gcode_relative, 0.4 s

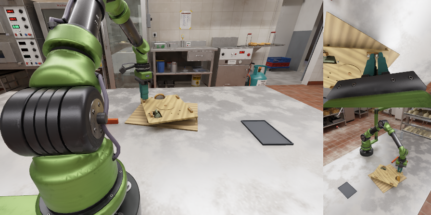R 504 -58 57, 0 0 -100, 89 46 0, 11. Camera -174 -122 314, 90 -2 -43, -3 -100 -1

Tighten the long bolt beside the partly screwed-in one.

G91 G1 X1.5 Y2.4 Z0.1 A0.0 B0.0 C32.6 S11.1
